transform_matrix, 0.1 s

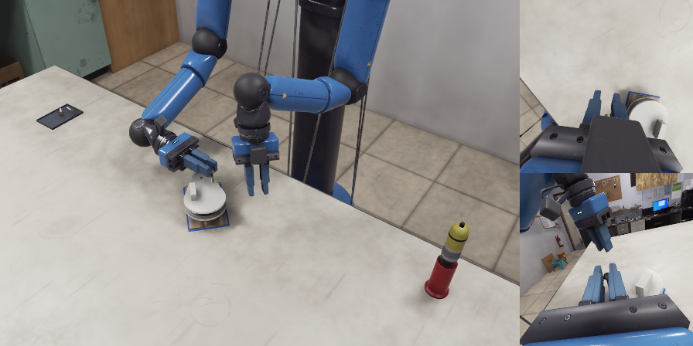R 467 37 93, 0 100 -3, 100 0 -2, 13. L 463 180 102, 17 20 -96, 75 -66 0, 22. Base. Camera 1096 659 818, -61 -46 -65, -60 80 0
right matrix: 0.017 1.000 -0.004 0.467 0.035 0.004 0.999 0.037 0.999 -0.017 -0.035 0.093; gripper: 0.013
left matrix: 0.640 0.749 0.172 0.463 0.722 -0.662 0.199 0.180 0.263 -0.003 -0.965 0.102; gripper: 0.022
base: 0.000 0.000 0.000

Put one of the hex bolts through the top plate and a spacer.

right matrix: 0.017 1.000 -0.004 0.467 0.035 0.004 0.999 0.038 0.999 -0.017 -0.035 0.091; gripper: 0.000
left matrix: 0.640 0.749 0.173 0.463 0.722 -0.663 0.199 0.180 0.264 -0.003 -0.965 0.102
